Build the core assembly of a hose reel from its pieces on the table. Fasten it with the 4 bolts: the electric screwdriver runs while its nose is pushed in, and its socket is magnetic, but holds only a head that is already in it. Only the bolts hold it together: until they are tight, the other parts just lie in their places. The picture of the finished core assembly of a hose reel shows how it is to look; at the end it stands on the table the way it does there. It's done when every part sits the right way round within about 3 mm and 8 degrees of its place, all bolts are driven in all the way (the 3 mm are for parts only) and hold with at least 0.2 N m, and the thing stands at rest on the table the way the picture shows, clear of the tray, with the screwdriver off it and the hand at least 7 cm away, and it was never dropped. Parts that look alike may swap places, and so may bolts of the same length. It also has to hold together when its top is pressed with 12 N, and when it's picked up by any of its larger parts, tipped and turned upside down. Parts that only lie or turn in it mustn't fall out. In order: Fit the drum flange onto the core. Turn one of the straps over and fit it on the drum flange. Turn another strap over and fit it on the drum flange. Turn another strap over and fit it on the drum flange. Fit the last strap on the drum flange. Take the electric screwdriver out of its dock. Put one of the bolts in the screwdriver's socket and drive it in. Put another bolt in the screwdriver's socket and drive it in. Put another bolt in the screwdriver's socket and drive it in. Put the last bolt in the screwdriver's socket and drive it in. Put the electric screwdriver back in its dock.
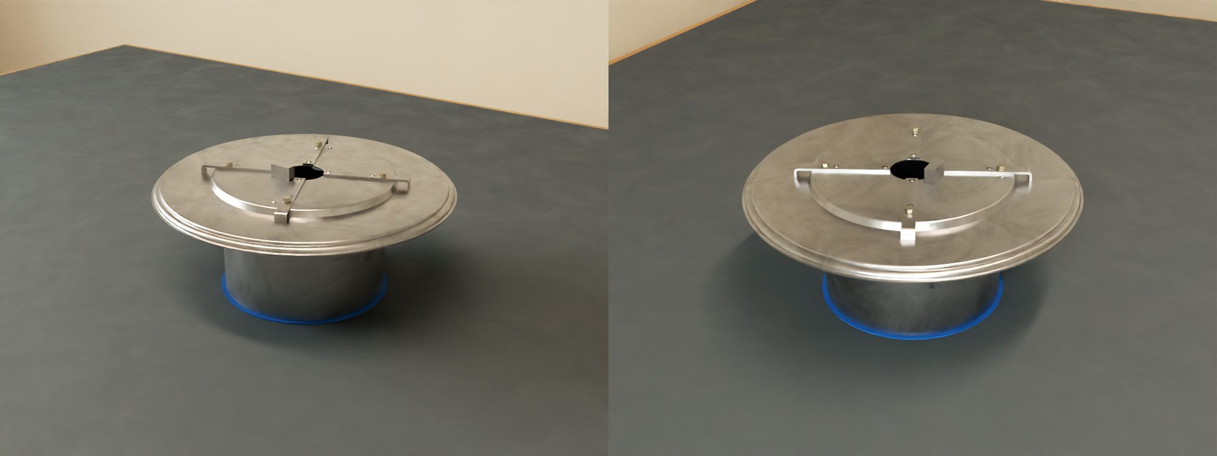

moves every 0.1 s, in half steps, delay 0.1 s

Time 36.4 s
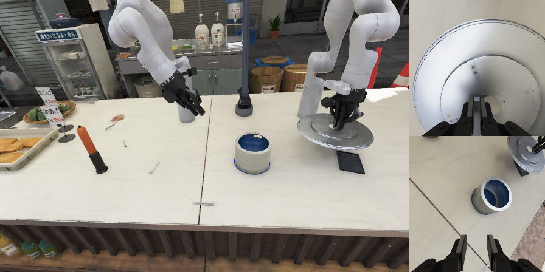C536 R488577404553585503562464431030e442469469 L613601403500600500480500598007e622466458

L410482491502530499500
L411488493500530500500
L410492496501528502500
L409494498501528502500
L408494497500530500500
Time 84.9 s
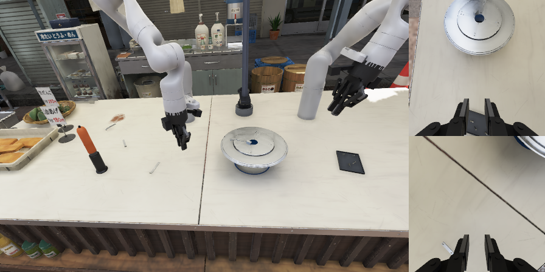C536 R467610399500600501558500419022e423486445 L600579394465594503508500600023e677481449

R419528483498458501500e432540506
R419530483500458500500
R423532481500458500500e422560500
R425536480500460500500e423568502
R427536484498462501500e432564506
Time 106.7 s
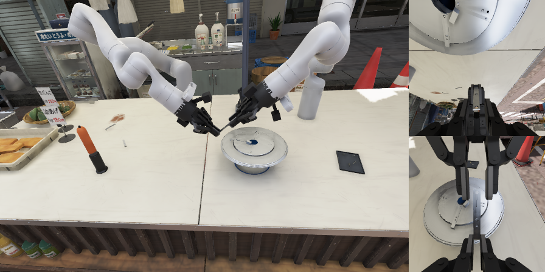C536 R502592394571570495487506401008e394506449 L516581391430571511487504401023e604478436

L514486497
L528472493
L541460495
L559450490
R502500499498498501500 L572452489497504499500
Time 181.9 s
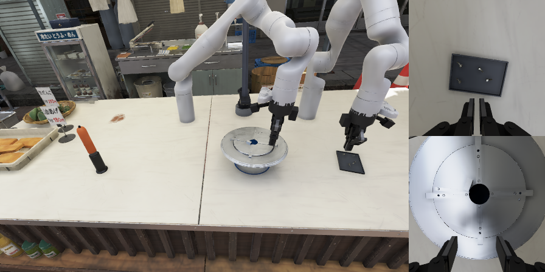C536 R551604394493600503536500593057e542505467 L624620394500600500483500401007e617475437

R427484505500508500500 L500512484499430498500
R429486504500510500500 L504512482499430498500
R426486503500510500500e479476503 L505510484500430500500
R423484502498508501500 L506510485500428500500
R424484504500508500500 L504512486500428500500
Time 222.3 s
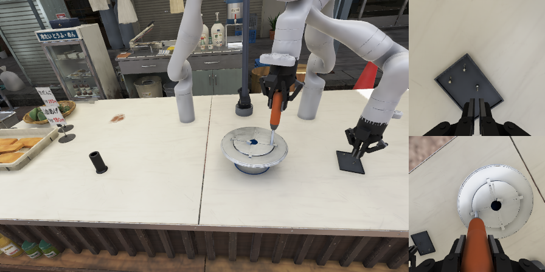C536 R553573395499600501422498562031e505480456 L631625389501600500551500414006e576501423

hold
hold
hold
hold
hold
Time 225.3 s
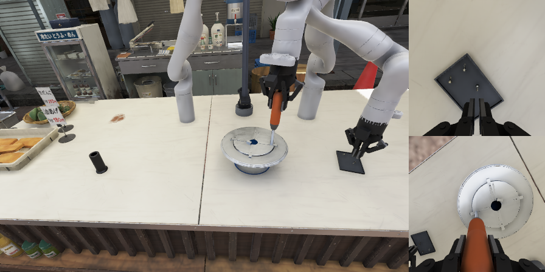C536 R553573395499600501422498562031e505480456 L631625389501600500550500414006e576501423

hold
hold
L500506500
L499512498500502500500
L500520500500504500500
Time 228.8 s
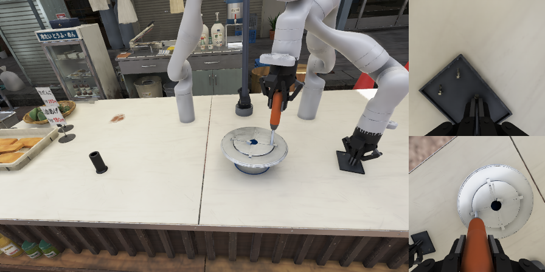C536 R553573395499600501422498562031e505480456 L631635388501600500547499412002e577505417

hold
hold
hold
L498500501
R499510498 L498492501
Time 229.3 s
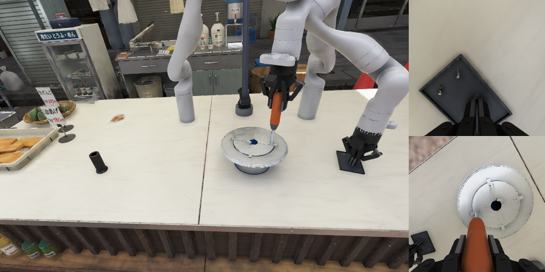C536 R553573395499600501422498562031e505480456 L631635388501600500547499412002e577505417

R499508498 L497476499499510503500e504484511
R499506498 L497462495498526505500
R500502500 L490462494499546510500e556442521
R500496500 L483470498499564514500e598420523
R500492500 L477474497497572515500e619418527
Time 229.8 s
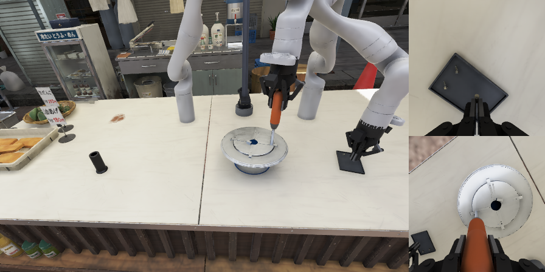C536 R553572395498600501422498562031e505481456 L629628388495600500523501403002e583498420

R499488498 L475478496493572516500e619430527
R497480499499500498500 L470482496490572515500e611446525
R499474498500500496500 L469482497488570516500e604460522
R500478496499500494500 L470482496488566516500e598470518
R500484496500498491500 L471484498488564516500e596480515
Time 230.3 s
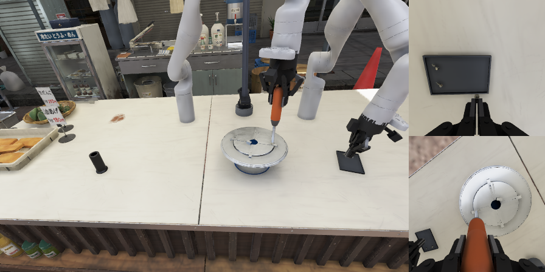C536 R553568394501600501422500562031e504479456 L622623388481598500458492409002e612481426

R501482493499498487500 L471486498486564515500e593486514
R502484492499500482500 L469484499482564517500e590492513
R502488492498500480500 L469484499482564517500e592498512
R501488490498498480500 L469484499482564517500e593504510
R503486489497498479500 L468488500479562516500e591510506
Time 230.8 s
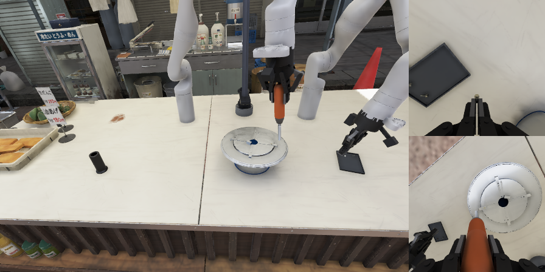C536 R553565392514599499422512561031e497476458 L614619387469595502417473451002e636478430

R503488489497498479500 L468488500478560517500e593516505
R502490487497498479500 L468486500476560518500e596524503
R502490487499498478500 L469486499476560518500e600532503
R503490489498498476500 L469486499473558517500e604540501
R502488487496498477500 L469486499471558518500e605550498
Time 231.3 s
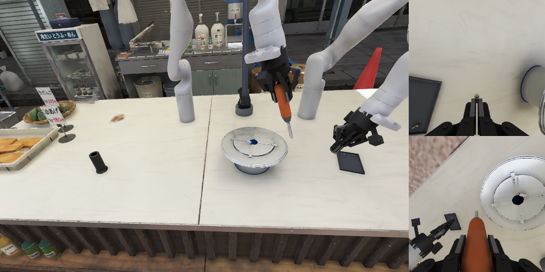C536 R554563389534594498424528559031e489473458 L607615387456590503411456510002e660482431

R503490489497498479500 L470486496469560518500
R504492491499498482500 L471486493467560519500e574552493
R505494493498500485500 L471486493465560520500
R504498495498500488500 L470486496462558519500
R504504495499500489500 L470484496462558519500
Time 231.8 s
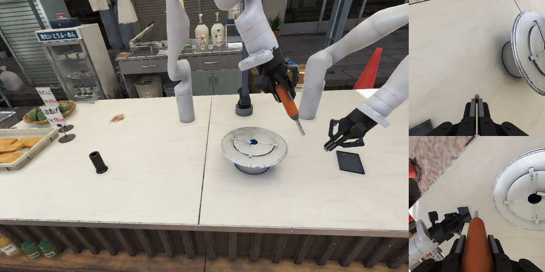C536 R555561387549587496430542557031e482472458 L599611386444583504440457567002e682495430

R504506495 L469482497460558518500
R506508499 L469482497456556520500
R507510501499500498500 L465484499455556518500
R507510501 L468482500457550517500
R505510502 L466478501463544516500
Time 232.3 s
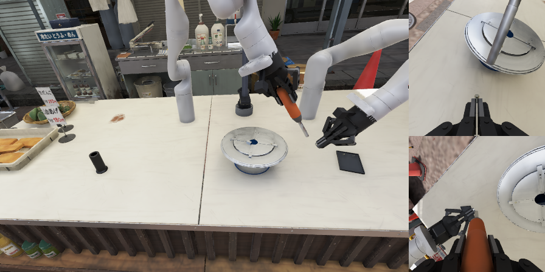C536 R557564386552585496431545557031e481472457 L590607385433574505491485598002e695510428

R503508501 L476480502476528511500
L485486502490512506500
hold
R499498498 L498498501
hold
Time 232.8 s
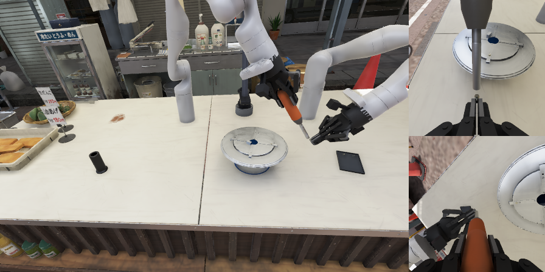C536 R557565386552585496431545557031e481472457 L586603385429570506508500600002e700517426

hold
R500498500
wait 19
R502500499
R507502501 L500498500
R511504503
R508504502
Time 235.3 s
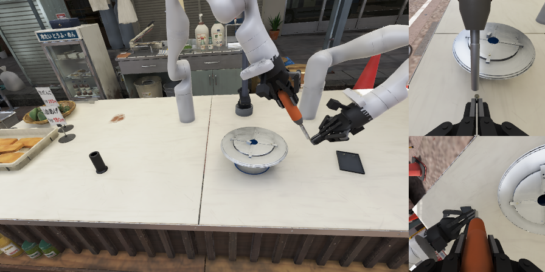C536 R558566386552585496431545557031e482472456 L586603385429570506508500600002e700517426

R504504500
R504504500
R504504500
R503502501 L500500500
hold
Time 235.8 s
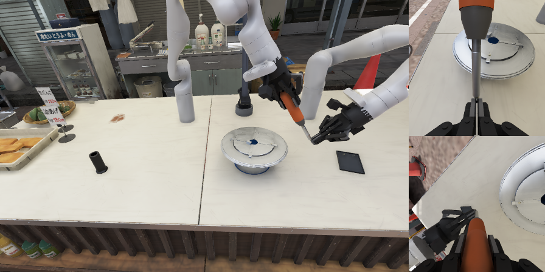C536 R560567386552585495431545557031e482473456 L586603385429570506508500600002e700517426

hold
L498498501500500500500
hold
hold
hold
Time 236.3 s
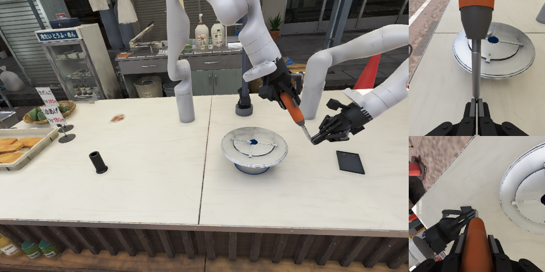C536 R560567386552585496431545557031e482473456 L586603385429571506508500600002e700517426

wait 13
R501498502
hold
R501496502
R503498501
R503498501496492497500
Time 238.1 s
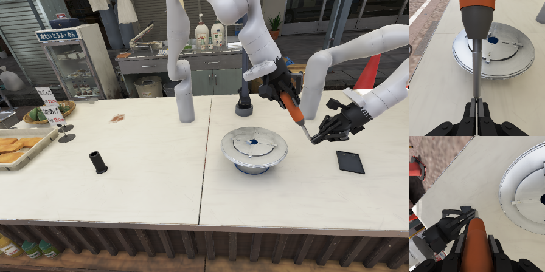C536 R560567387552585495431545557031e482473456 L586603385429570506508500600002e700517426

R502500499488480500500
R502500499484472500500 L499500498
R503500501481470499500
R501500502481470499500
R501500502481470499500
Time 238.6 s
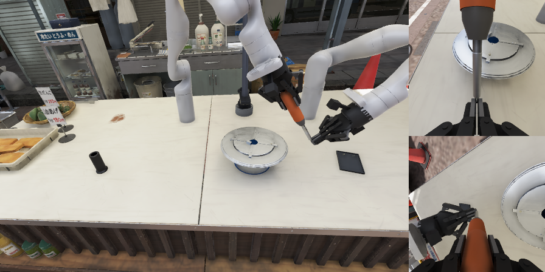C536 R560567386552585495421551536031e481473455 L586603385429571506508500600002e700517426

R503498501482470501500
R500500500484470500500
R502500499483470498500
R501500502481470499500
R503498501482470501500
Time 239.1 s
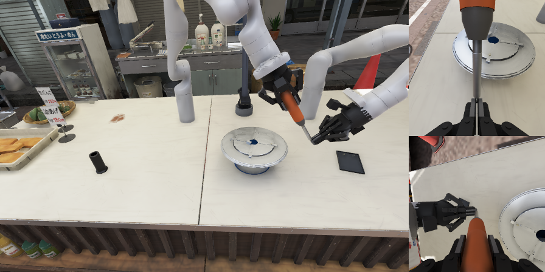C536 R560567386553585495415553504031e479473454 L586603385429571506508500600002e699517426

R503498501482470501500
R500500500483470498500
R501498502481470499500
R501498502482468501500
R503498501482468501500
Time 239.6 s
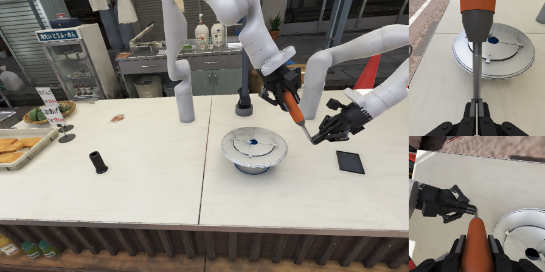C536 R561567387552585494418549471031e477473454 L586603385429570506508500600002e700517426

R500500500483470498500
R500500500483470498500
R501500502482470501500
R503500501482470501500
R501500502488478500500
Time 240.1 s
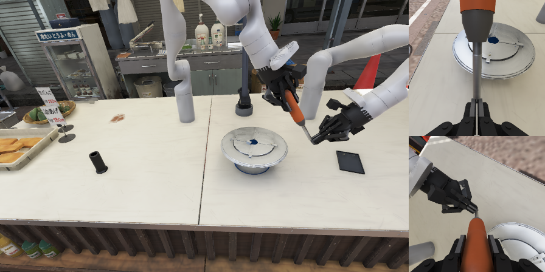C536 R561567387553585494429540441031e476473452 L586603385429571506508500600002e700517426

hold
hold
hold
hold
Re485506486
hold
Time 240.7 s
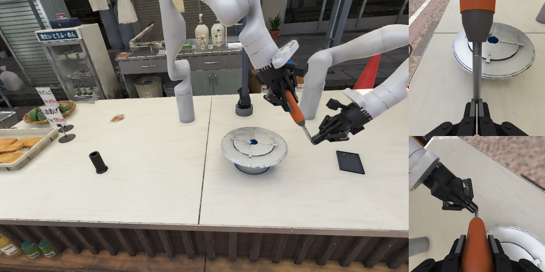C536 R561567387553585494433537435031e475473452 L586603385429571506508500600002e699517426

hold
R500500500
hold
hold
hold
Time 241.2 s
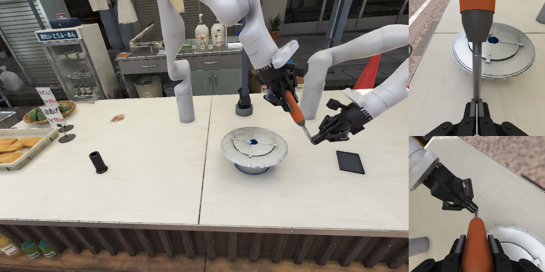C536 R561567387553585494433537436031e473474451 L586603385429571506508500600002e699517426

hold
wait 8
L500500500500500500514
L500500500500500500508
hold
hold
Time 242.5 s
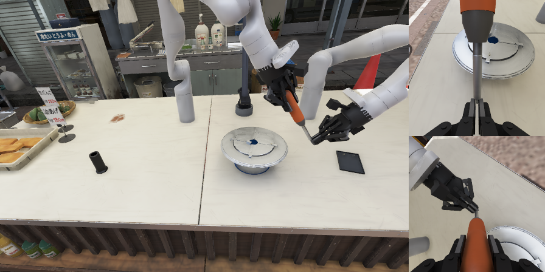C536 R561567387553585495434538435031e473474451 L586603385429571506508500600016e699517426

hold
hold
hold
L504500500
L512500500
R497494499 L527502503502496492500
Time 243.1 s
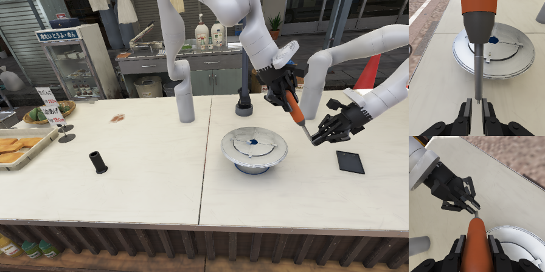C536 R561567387553584495434538435031e473474450 L586603385429571506509500600014e700517426

R496490500 L544510509506492483500
R490482506497498504500 L565522518509486472500
R482480517499496510500 L584534524512480464500
R475482537497492520500 L590536525510476457500
R468486553496486530500 L591538527511474455500
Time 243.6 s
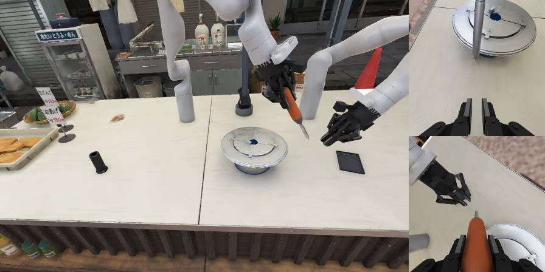C536 R559564389550586495433535434031e473473453 L600607388443582504498493600014e695504434

R462490567496484537500 L591536527508474454500
R459492574496482541500 L595536527508472454497
R460492575497482543500 L597536526504472454500e414442510
R463494569499482542500 L592536524502474455500
R471502558501484534500 L574538521500478463500
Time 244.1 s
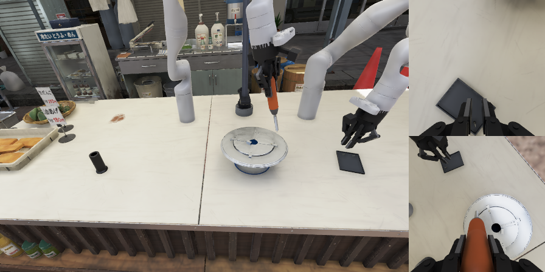C536 R549562406520598497436511424031e479469463 L626617395480598502469492595010e675484440

R476510543501488527500 L550538515499484473500
R485520527502494515500 L525532511498492485500
R493524513501498506500 L507522505
R497522504
R499512503501498502500 L498504501
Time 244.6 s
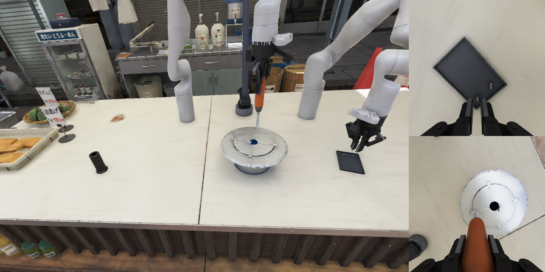C536 R544566416501600499442499419031e483469465 L638626398499600500457500590011e663481436

R500504500
R500500500500500500500
hold
hold
hold
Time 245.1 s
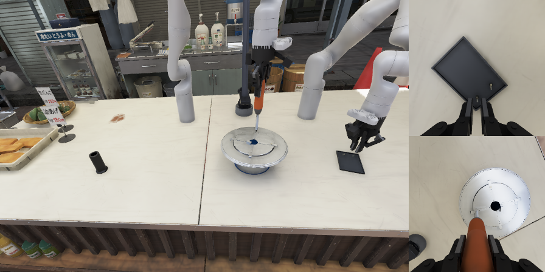C536 R544568416500600499442499418031e484470464 L637627399499600500457500590011e662481435

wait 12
R500502500
R498506501
R498506501
R499506498
R499506498
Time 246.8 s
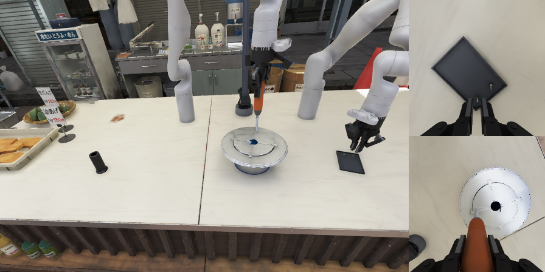C536 R544569416500600499442499418031e484470464 L637627399499600500457500590011e662481435

hold
hold
hold
hold
R500502500
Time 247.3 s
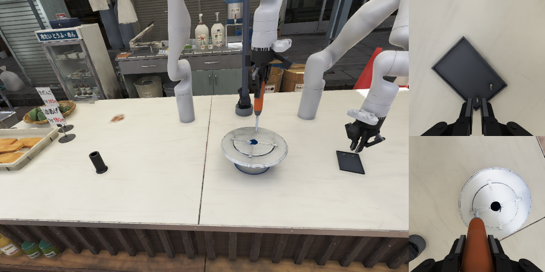C536 R544569416500600499442499418031e484470464 L637627399499600500457500590011e662481435

hold
R498504501
hold
hold
R500504500
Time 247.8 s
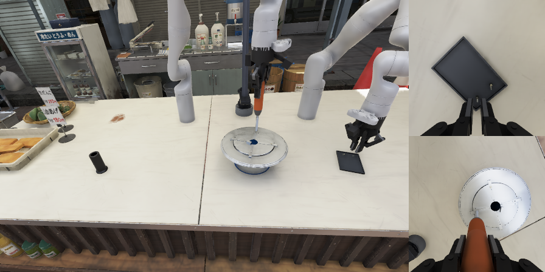C536 R544569416500600499442499418031e483470464 L637627399499600500457500590011e662481435

hold
hold
hold
hold
hold
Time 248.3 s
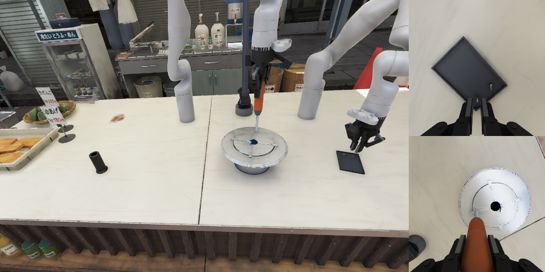C536 R544569416500600499442499418031e484470464 L637627399499600500457500590011e662481435

hold
hold
hold
hold
hold
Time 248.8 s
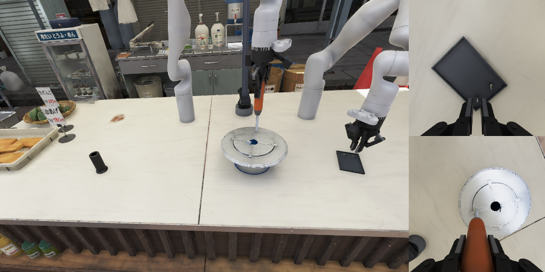C536 R544569416500600499442499418031e484470464 L637627399499600500457500590011e662481435

hold
R498502501
hold
R497502502
R497502502
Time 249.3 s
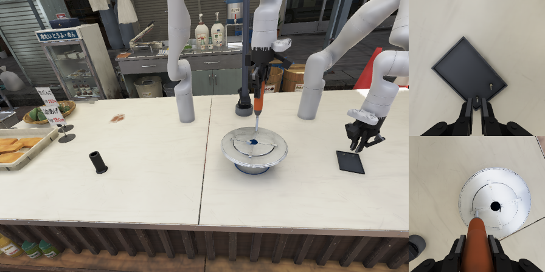C536 R544569416500600499442499418031e483470464 L637627399499600500457500590011e662481435

hold
hold
R499500498
hold
hold
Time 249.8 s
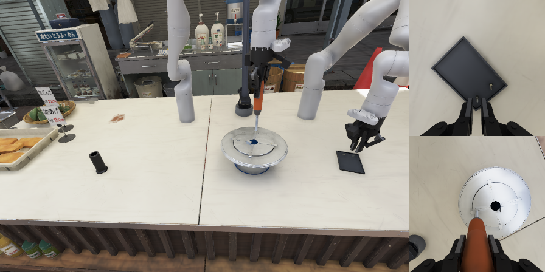C536 R543569416500600499442499418031e483469465 L637627399499600500457500590011e662481435

R502498499
hold
R500500500
R500502500
hold
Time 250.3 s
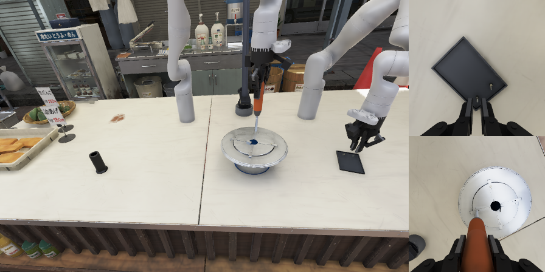C536 R543570416500600499442499418031e483470464 L637627399499600500457500590011e662481435

R500500500
hold
hold
hold
hold
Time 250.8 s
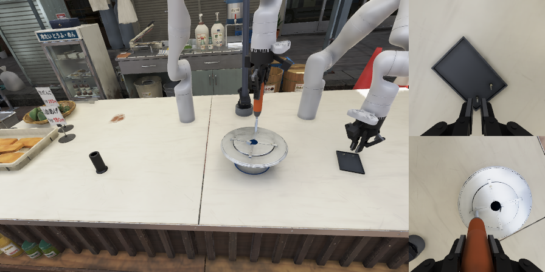C536 R543570416500600499442499418031e483470464 L637627399499600500457500590011e662481435

hold
hold
hold
hold
hold
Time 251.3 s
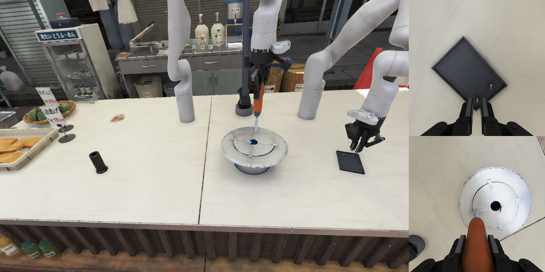C536 R543570416500600499442499418031e483470464 L637627399499600500457500590011e662481435

hold
hold
hold
hold
hold
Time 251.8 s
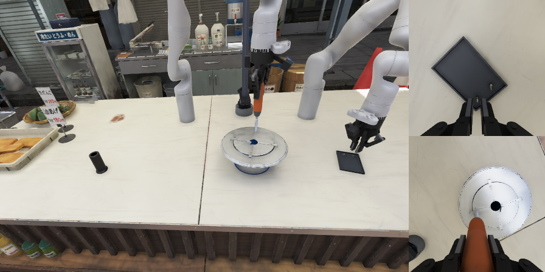C536 R543570416500600499442499418031e483470464 L637627399499600500457500590011e662481435

R500502500
hold
R500504500
hold
hold
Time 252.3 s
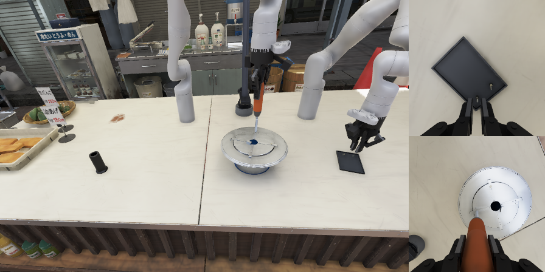C536 R543570416500600499442499418031e484470464 L637627399499600500457500590011e662481435

hold
hold
hold
hold
hold
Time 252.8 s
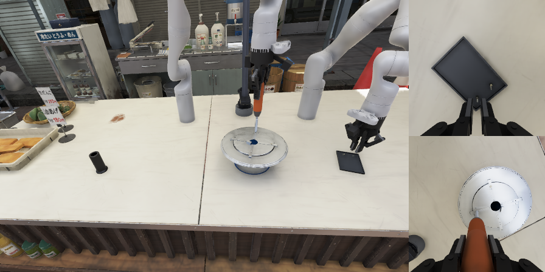C536 R543570416500600499442499418031e484470464 L637627399499600500457500590011e662481435

hold
hold
hold
hold
hold
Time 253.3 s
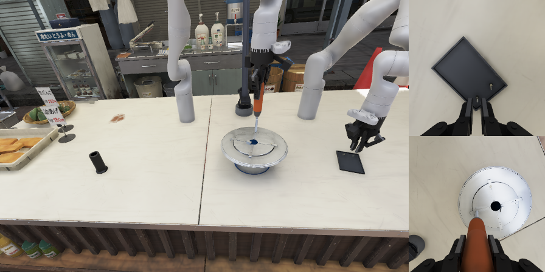C536 R543570416500600499442499418031e484470464 L637627399499600500457500590011e662481435

R500504500
hold
hold
hold
hold
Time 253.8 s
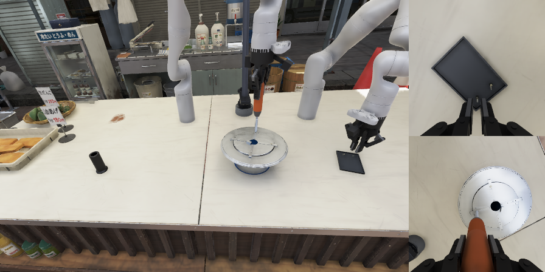C536 R544570416500600499442499418031e484470464 L637627399499600500457500590011e662481435

R500508500
hold
R500510500
hold
R500510500
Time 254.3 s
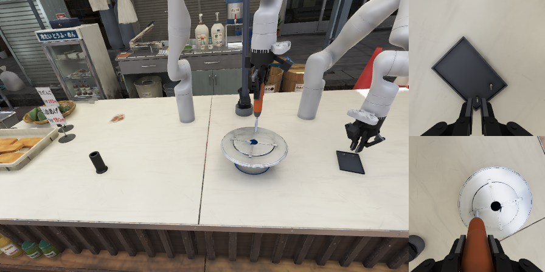C536 R544571416500600499442499418031e484470464 L637627399499600500457500590011e662481435

R499510498
R502510499
hold
R501510502
R498510501
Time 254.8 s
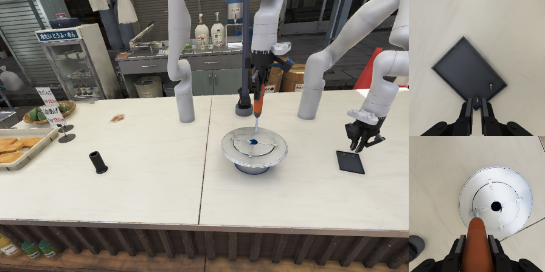C536 R544571416500600499442499418031e484470463 L637627399499600500457500590011e662481435

R498510501
R497510499
hold
R500510500
R500510500
